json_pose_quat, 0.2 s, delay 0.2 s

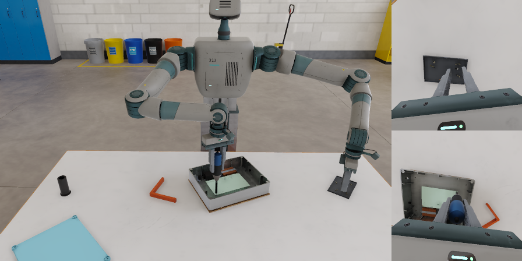R 546 -43 168, 0 0 -100, 40 -92 0, 37. L 497 554 36, 0 0 -100, 91 -41 0, 34. Base. Camera 1604 -110 896, -89 -2 -46, -2 100 -1
{"right": {"position": [0.546, -0.043, 0.168], "rotation": [0.000, -0.979, -0.203, -0.001], "gripper": 0.037}, "left": {"position": [0.497, 0.554, 0.036], "rotation": [0.000, -0.841, -0.541, 0.000], "gripper": 0.034}, "base": [0.000, 0.000, 0.000]}

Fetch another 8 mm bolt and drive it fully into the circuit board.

{"right": {"position": [0.545, -0.045, 0.169], "rotation": [0.000, -0.979, -0.203, -0.002], "gripper": 0.000}}
